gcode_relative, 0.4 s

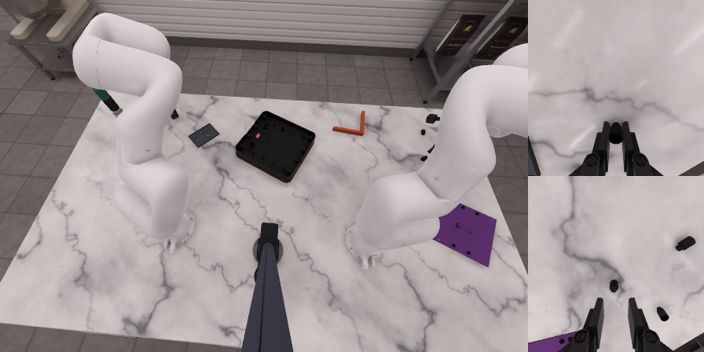R 420 -621 87, 0 1 -100, 70 -71 0, 32. L 552 468 37, 0 0 -100, 71 71 0, 15. Camera -98 5 787, 44 4 -90, 8 -100 0

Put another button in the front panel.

T1 G91 G1 X-0.7 Y-1.9 Z-14.9 A-0.5 B0.0 C0.0 S31.6
T2 G91 G1 X0.0 Y0.1 Z0.0 A0.0 B0.0 C0.0 S0.0
